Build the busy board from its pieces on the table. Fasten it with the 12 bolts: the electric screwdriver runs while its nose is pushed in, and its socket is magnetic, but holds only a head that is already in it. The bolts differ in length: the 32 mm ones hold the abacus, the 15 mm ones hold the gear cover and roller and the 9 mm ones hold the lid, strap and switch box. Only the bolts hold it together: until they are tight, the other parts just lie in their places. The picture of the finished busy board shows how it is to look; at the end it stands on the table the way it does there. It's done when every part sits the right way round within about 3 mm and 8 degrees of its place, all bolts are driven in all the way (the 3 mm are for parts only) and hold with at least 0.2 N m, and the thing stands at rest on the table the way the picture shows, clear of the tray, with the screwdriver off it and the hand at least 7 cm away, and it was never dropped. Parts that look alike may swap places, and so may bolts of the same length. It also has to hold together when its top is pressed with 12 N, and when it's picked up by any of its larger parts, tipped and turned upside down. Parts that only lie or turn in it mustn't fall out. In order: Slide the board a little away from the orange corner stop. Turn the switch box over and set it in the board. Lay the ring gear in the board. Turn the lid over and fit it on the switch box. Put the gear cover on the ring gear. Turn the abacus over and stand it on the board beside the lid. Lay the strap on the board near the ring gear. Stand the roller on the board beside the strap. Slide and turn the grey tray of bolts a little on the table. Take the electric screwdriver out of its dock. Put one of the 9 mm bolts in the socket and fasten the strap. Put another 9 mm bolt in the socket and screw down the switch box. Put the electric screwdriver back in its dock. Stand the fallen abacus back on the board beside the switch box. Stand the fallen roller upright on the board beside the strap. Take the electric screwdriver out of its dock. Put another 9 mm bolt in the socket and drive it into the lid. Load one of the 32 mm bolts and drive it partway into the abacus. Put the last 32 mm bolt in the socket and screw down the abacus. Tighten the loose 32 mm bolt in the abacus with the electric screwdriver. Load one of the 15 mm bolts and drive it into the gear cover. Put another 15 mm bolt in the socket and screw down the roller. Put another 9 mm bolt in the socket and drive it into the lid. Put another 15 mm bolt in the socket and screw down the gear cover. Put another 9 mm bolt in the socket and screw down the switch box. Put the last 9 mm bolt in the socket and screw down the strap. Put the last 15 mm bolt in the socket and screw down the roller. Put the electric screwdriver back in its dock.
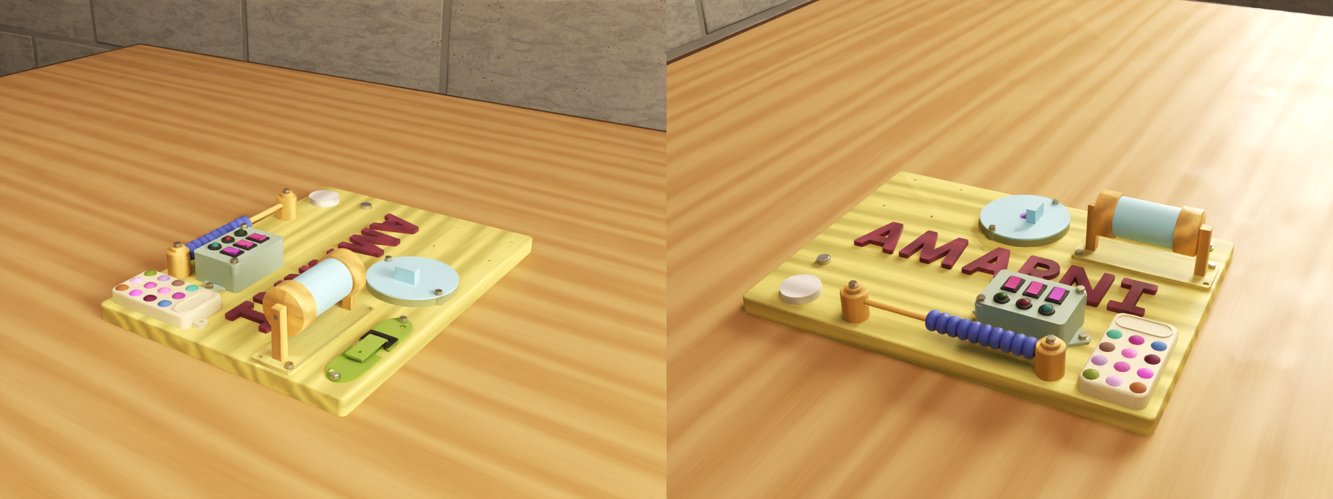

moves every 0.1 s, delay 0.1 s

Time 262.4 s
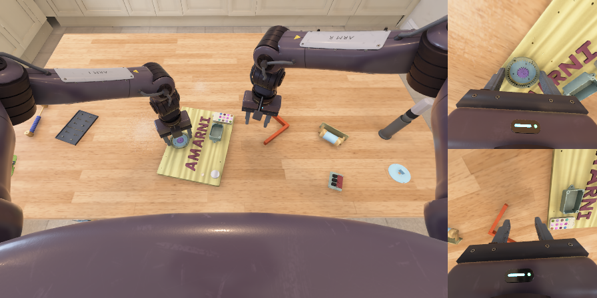C562 R532649356500600499402500520053e584547311 L461669350500600500592500539073e415559307 E500562

hold
L500501499
hold
hold
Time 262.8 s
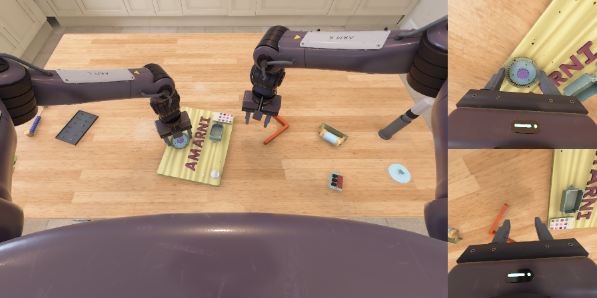C562 R532649356500600499402500520053e584547312 L461670350500600500592500539073e415560307 E500562

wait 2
L499500499
hold
L500500498
hold
L501500498
L502500499
hold
L501500499
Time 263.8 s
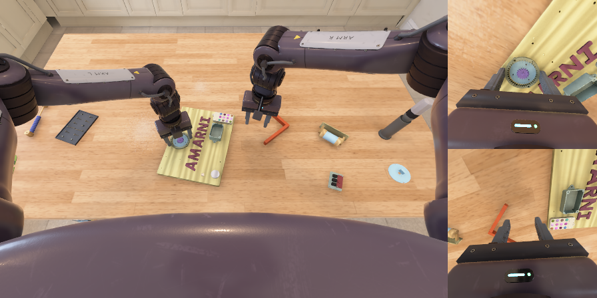C562 R532649356500600499402500520053e584548312 L461670350500600500592500539073e415560307 E500562

L499500499
hold
hold
L500501499
L500502499
